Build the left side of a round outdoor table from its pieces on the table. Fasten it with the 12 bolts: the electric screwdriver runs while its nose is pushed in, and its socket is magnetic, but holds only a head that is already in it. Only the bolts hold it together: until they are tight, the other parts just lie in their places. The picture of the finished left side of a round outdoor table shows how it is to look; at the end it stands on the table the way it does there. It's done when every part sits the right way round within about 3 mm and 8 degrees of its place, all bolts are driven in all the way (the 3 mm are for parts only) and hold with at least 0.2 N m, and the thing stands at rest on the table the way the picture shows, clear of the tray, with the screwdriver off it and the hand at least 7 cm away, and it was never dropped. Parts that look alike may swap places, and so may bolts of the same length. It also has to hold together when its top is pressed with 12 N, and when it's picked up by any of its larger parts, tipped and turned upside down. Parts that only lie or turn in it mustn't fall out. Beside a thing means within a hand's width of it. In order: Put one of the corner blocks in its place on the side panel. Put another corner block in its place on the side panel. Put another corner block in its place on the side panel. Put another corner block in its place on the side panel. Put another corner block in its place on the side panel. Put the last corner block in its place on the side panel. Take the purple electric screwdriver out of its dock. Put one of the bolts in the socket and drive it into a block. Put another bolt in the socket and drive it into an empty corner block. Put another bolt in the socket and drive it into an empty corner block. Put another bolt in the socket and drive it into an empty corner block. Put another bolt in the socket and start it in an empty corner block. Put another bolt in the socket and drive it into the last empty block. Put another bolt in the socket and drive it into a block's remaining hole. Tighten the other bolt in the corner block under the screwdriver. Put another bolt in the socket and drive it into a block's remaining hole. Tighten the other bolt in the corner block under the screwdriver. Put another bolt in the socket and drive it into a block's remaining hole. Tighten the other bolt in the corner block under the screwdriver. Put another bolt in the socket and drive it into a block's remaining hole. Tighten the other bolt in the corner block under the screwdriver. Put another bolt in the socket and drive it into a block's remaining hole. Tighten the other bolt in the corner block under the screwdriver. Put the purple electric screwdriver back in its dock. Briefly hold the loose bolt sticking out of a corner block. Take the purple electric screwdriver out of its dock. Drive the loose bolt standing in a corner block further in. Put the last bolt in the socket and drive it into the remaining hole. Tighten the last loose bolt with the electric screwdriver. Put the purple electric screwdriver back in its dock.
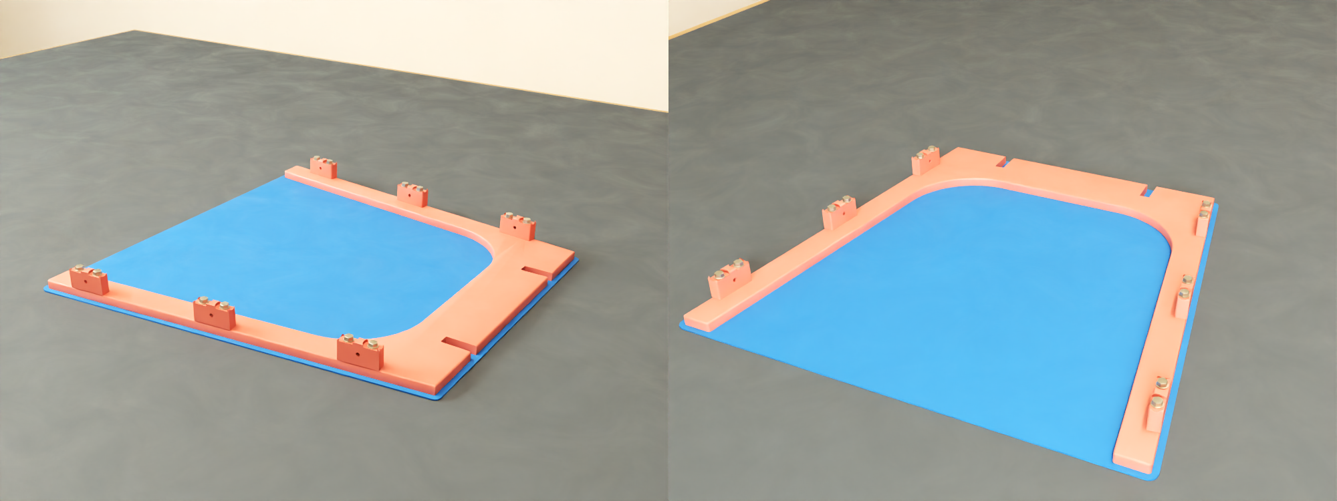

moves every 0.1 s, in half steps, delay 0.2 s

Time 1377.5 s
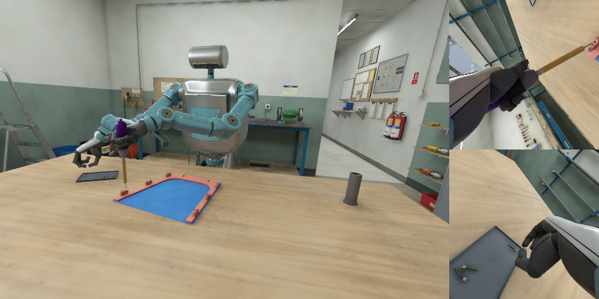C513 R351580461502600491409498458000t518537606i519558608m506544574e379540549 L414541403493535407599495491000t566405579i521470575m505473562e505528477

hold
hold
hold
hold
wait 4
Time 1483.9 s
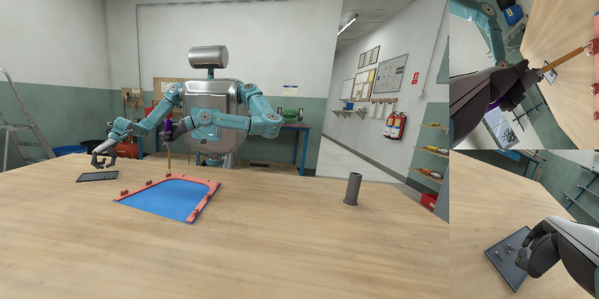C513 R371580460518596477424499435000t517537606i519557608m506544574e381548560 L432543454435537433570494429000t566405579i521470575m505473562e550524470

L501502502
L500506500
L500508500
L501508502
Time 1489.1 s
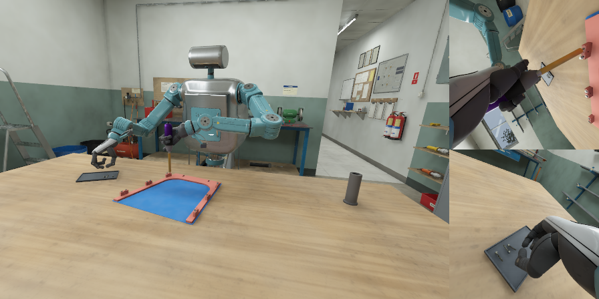C513 R371580461518596477424498435000t517537606i519557608m506544574e381548560 L432548453435538434570494428000t566405579i521470575m505473562e550525471

Le503482492
hold
hold
hold
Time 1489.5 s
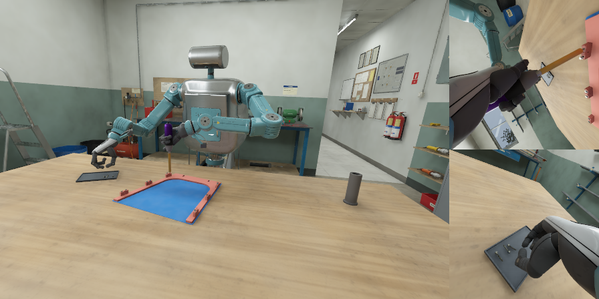C513 R371580461518596477424498435000t517537606i519557608m506544574e381547560 L432548453435538434570494428000t566405579i521470575m505473562e550522469

hold
hold
hold
hold
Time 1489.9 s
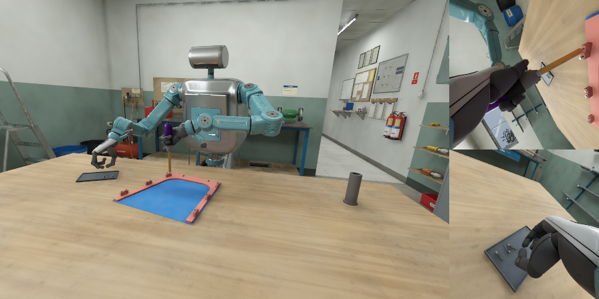C513 R371580461518596477424498435000t517537606i519557608m506544574e381547560 L432548453435538434570494428000t566405579i521470575m505473562e550522469

hold
hold
hold
L502512499
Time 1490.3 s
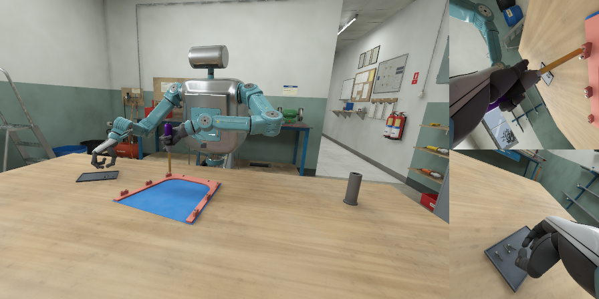C513 R371580461518596477424498435000t517537606i519557608m506544574e381547560 L432548453435538434570494428000t566405579i521470575m505473562e550522469

hold
hold
L503514501
L501514502
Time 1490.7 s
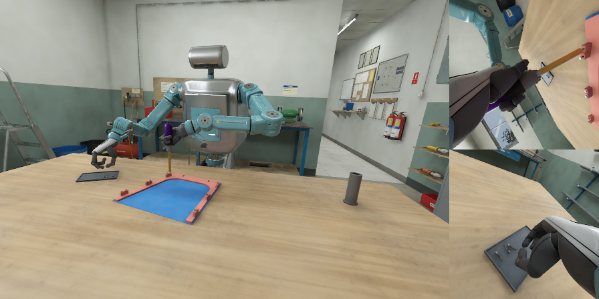C513 R371580461518596477424498435000t517537606i519557608m506544574e381547560 L432548453435538434570494428000t566405579i521470575m505473562e551522469

hold
L502512499
L501512497
hold
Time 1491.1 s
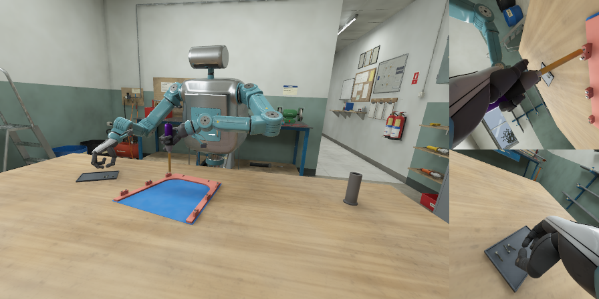C513 R371580461518596477424498435000t517537606i519557608m506544574e381547560 L432548454435538434570494428000t566404578i521470575m505473562e550522469

L500514500
hold
hold
L502512499
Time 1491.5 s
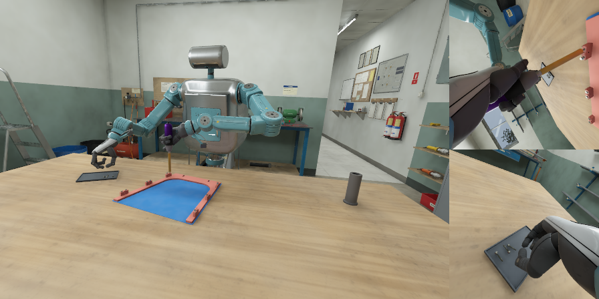C513 R371580461518596477424498435000t517537606i519557608m506544574e381547560 L432548454435538434570494428000t565404578i521471575m505473562e550523469

L504512498
L504514498
L504514498
L505514498
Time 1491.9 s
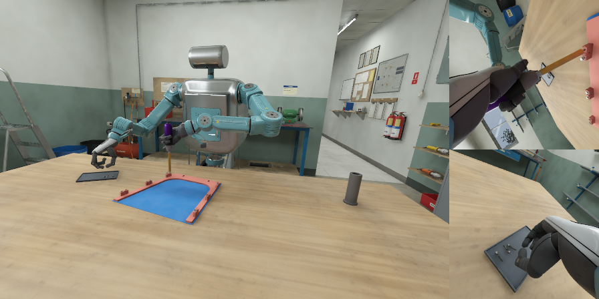C513 R371580461518596477424498435000t517537606i519557608m506544574e381547560 L432548454435538434570494428000t565404579i521471575m505473562e550523469

hold
L505512496
L502512495
hold
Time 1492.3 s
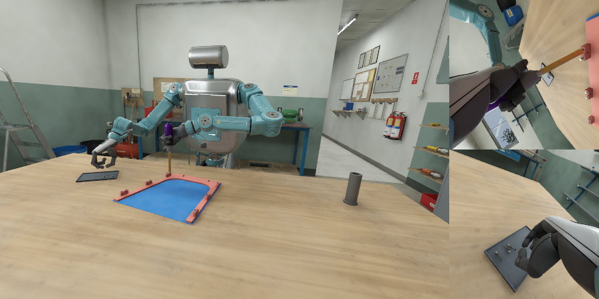C513 R371580461518596477424498435000t517537606i519557608m506544574e381547560 L432548454435538434570495428000t565404578i521470575m505473562e551523469

L500512496
L500512496
L499512498
L499512498
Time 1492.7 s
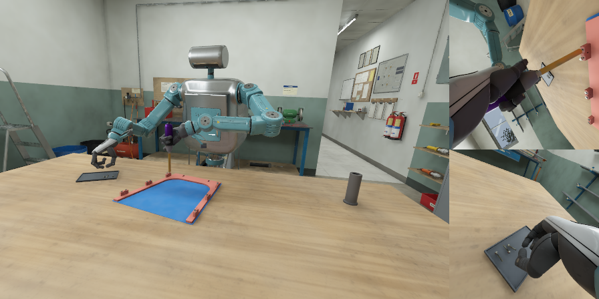C513 R371580461518596477424498435000t517537606i519557608m506544574e381547560 L432548454435538434570495428000t565403578i521470575m505473562e551522469

L499512498
hold
L501512497
hold
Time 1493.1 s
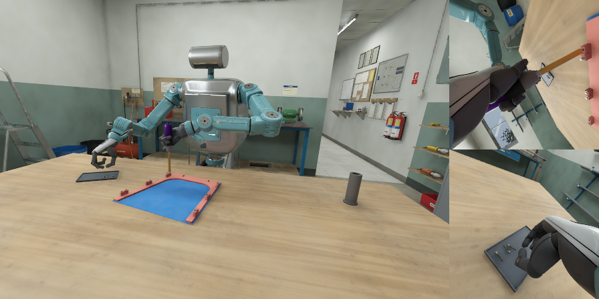C513 R371580461518596477424498435000t517537606i519557608m506544574e381547560 L432548454435538434570495428000t566404578i521470575m505473562e550523469

L501512497
hold
Le501488493
hold
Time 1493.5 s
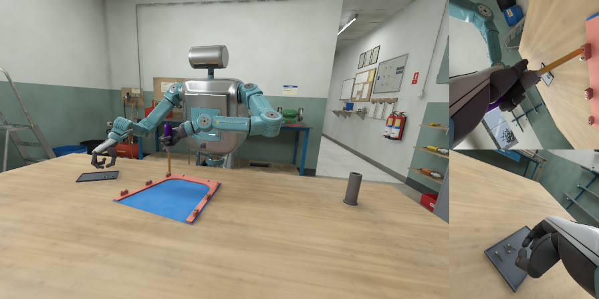C513 R371580461518596477424498435000t517537606i519557608m506544574e381547560 L432548454435538434570495428000t566404578i521470575m505473562e550523469

hold
hold
hold
L501512497
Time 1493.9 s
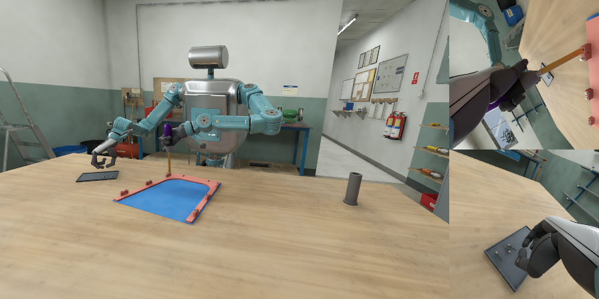C513 R371580461518596477424498435000t517537606i519557608m506544574e381548560 L432548454435538434570495428000t565403578i521470575m505473562e550520468

L501514497
hold
hold
hold
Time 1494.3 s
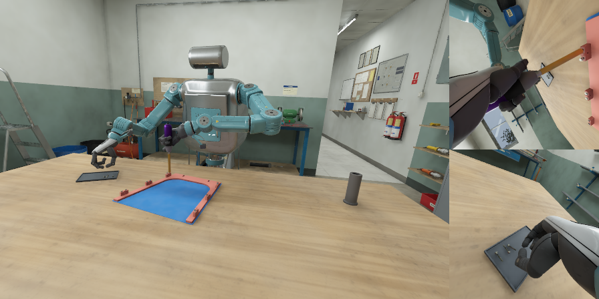C513 R371580461518596477424498435000t517537606i519557608m506544574e381548560 L432549454435538434570495428000t565404578i521470575m505473562e550521468

hold
L503512497
hold
hold
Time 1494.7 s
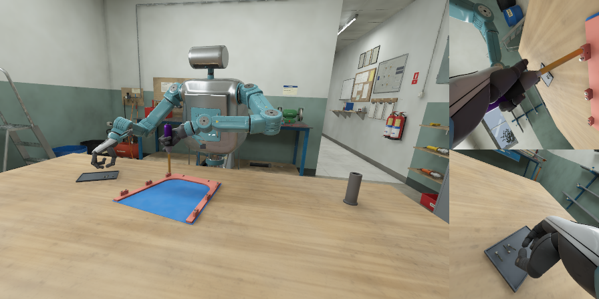C513 R371580461518596477424498435000t517537606i519557608m506544574e381548560 L431549454435538434570495428000t566404578i521470575m505473562e550521468

L501514497
hold
hold
hold
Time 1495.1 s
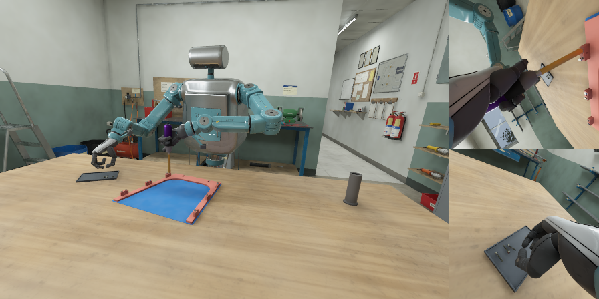C513 R371580461518596477424498435000t517537606i519557608m506544574e381548560 L431549454435538434570495428000t566404578i521470575m505473562e550521468

hold
hold
hold
hold
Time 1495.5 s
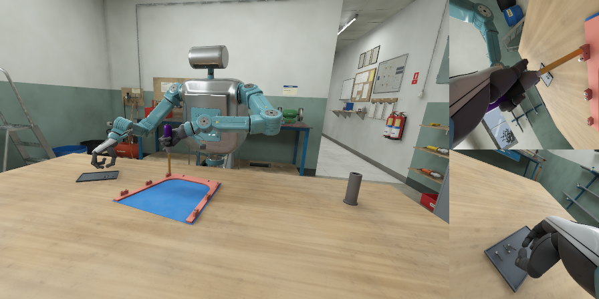C513 R371580461518596477424498435000t517537606i519557608m506544574e381548560 L431549454435538434570495428000t566404578i521470575m505473562e550521468

L502512499
hold
L501514497
hold
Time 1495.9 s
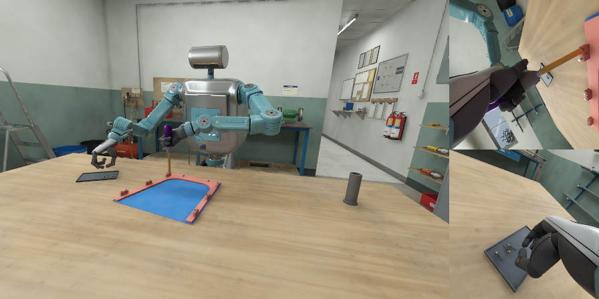C513 R371580461518596477424498435000t517537606i519557608m506544574e381548560 L432549454435538434570495429000t566404578i521470575m505473562e550521468

L503512497
hold
hold
L502514499
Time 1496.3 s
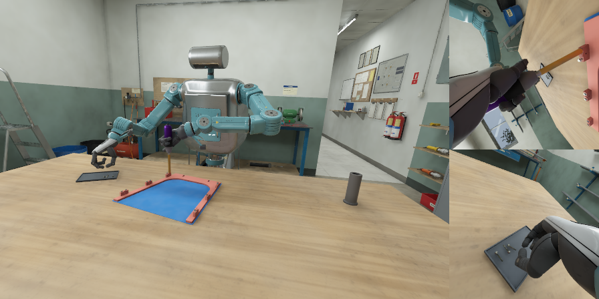C513 R371580461518596477424498435000t517537606i519557608m506544574e381548560 L432550454435538434570495428000t566404578i521470575m505473562e550521468

hold
L501512497
hold
hold
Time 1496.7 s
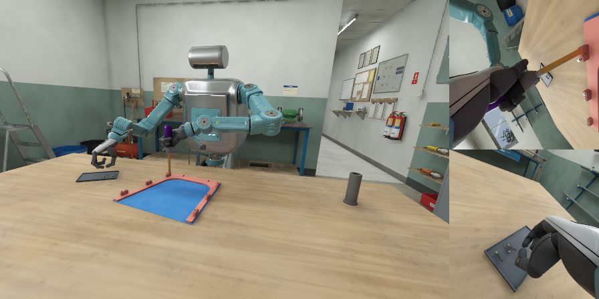C513 R371580461518596477424498435000t517537606i519557608m506544574e381548560 L432550454435538434570495429000t565404578i521471575m505474561e550521468

hold
hold
hold
hold
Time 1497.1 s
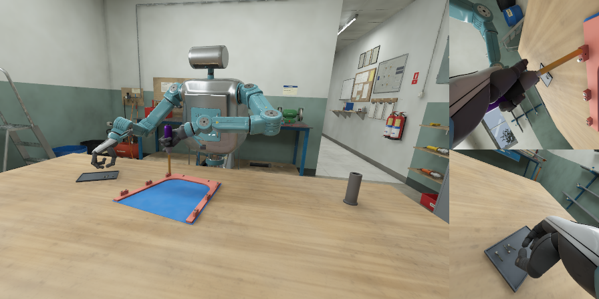C513 R371580461518596477424498435000t517537606i519557608m506544574e381548560 L432550454435538434570495428000t565404578i521470575m505473562e550521468

hold
Le501490497
hold
L502508499
L502504499
L504502498
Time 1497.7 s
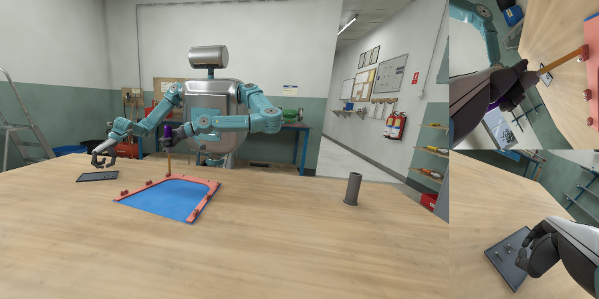C513 R371580461518596477424498435000t517537606i519557608m506544574e381547560 L432550454435538434570495428000t566404578i521470575m505473562e550519467

L502504499
L493506503494500492500
L482508508490500483500
L473510514485500476500
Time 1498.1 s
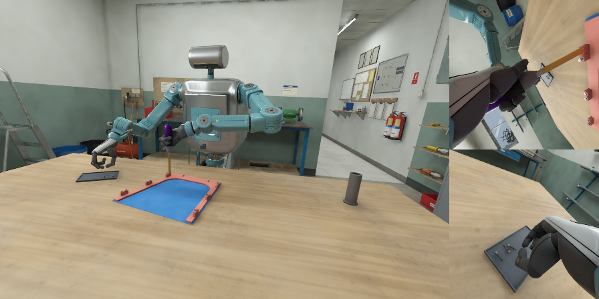C513 R371580461518596477424498435000t517537606i519557608m506544574e381547560 L431549454435538434570494428000t566404578i521470575m505473562e549518467

L468514516483500472500
L467516519482500469500
L469518518482500469500
L479512512487500480500
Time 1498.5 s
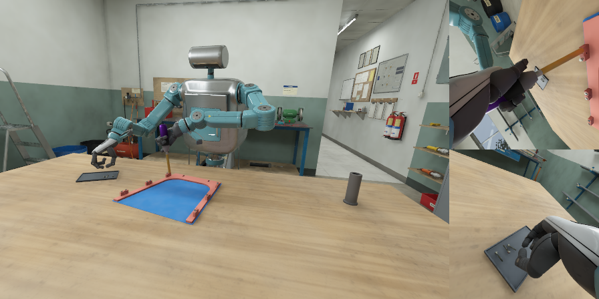C513 R371580461518596477424498435000t517537606i519557608m506544574e381547560 L426550457442542430567475430000t566403578i521470575m505473562e537514464

L493504503
L507492495502500504500
L513482490507500510500
L519472483510500517500
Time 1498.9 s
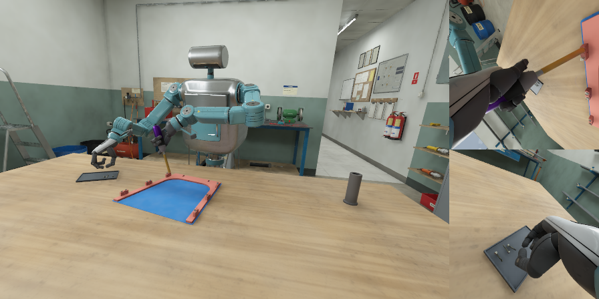C513 R371580461518596477424498435000t517537606i519557608m506544574e381547560 L422552460447544427563462432000t566404578i521470575m505473562e531513463

L524468474513500525500
L525474467515500528500
L524480465515500528500
L521486473512500523500
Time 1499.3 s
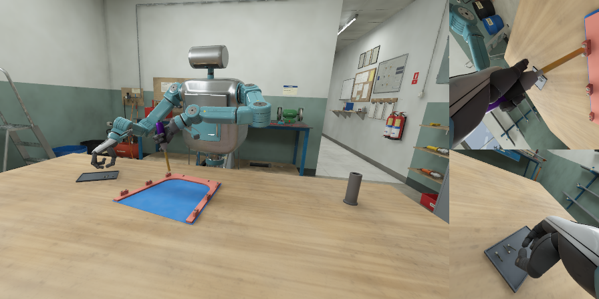C513 R371580460518596477424498435000t517537606i519557608m506544574e381547560 L426546455441541430568478430000t566404578i521470576m505473563e542513464

L515492485509500516500
L508502492
L503508497
L500506500
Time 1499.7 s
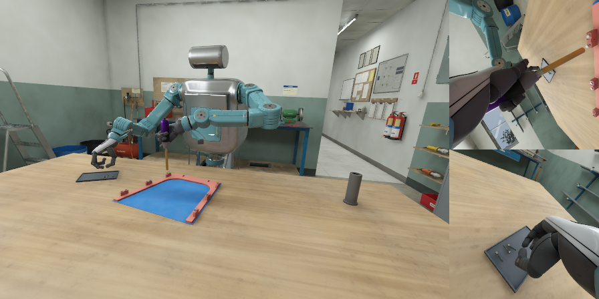C513 R371580460518596477424498435000t517537606i519557608m506544574e381547560 L430544450435537433570494429000t566404578i521470576m505473563e548514465

L499502503
hold
hold
hold
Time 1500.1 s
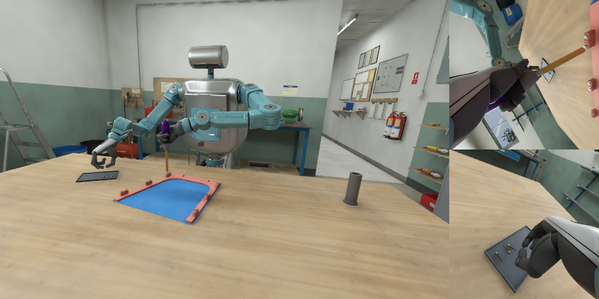C513 R371580460518596477424499435000t517537606i519557608m506544574e381547560 L430545450435537433570494429000t566404578i521470576m505473563e548515466

hold
hold
hold
hold
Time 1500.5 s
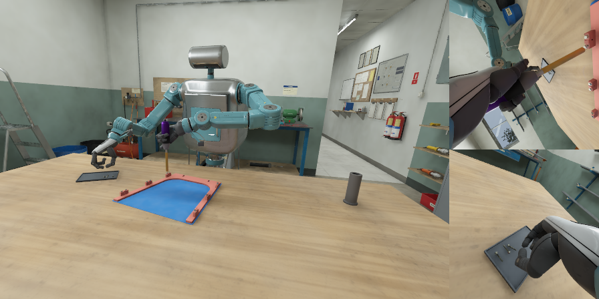C513 R371580460518596477424499435000t517537606i519557608m506544574e381547560 L430545450435537433570494429000t566404578i521470576m505473563e548515466

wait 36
L499502503
L498504505
L498506505
L497508503
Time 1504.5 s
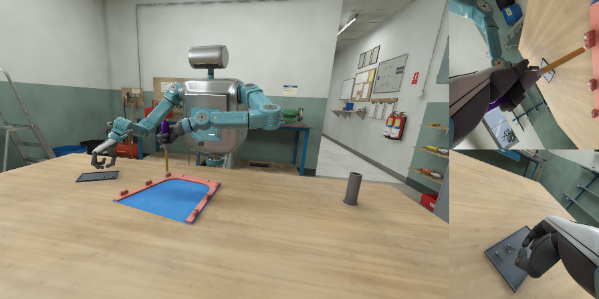C513 R371580460518596477424499435000t517537606i519557608m506544574e381547560 L430545450435537433570494429000t566405579i521470576m505473563e548516466

L498508501
L500504500
L503504501
L500498500
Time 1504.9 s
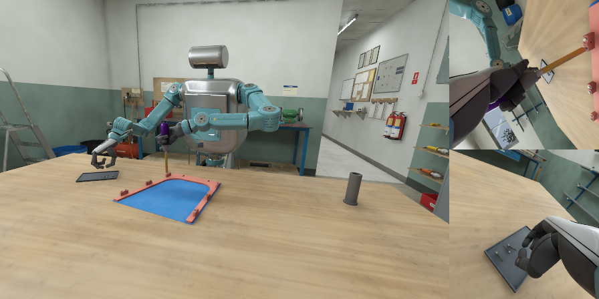C513 R371580460518596477424499435000t517537606i519557608m506544574e381547560 L429547451435537433570494429000t566405579i521470576m505473563e547517466

hold
hold
hold
hold
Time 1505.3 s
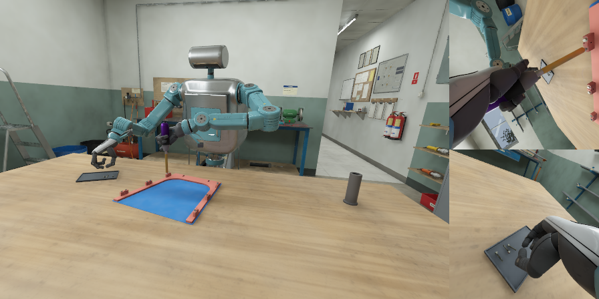C513 R371580460518596477424499435000t517537606i519557608m506544574e381547560 L429547451435537433570494429000t566405579i521470576m505473563e547517466

hold
hold
hold
L501502502
